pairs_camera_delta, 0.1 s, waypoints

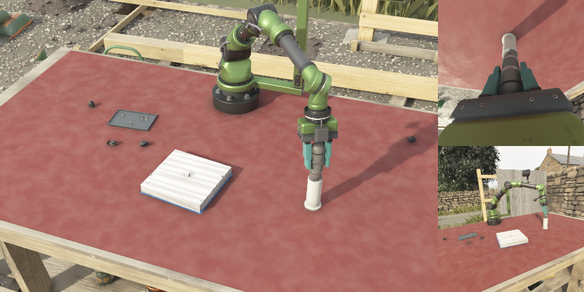R 260 42 1542, 6 91 41, 99 -11 10, 40. Camera 1116, -2 -80 -60

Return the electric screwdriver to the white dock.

rotation rx=-0.2 ry=+0.2 rz=+0.0 grip=+20
